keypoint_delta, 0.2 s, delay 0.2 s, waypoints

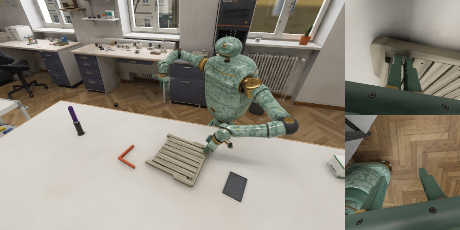R -78 672 1335, 0 100 0, -62 0 78, 58. L 209 776 705, -37 91 20, -49 -1 -87, 6. Base. Camera 823, 0 58 81, 100 0 0

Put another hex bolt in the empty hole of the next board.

R501500500 L499500501498500491506500505 B500500500
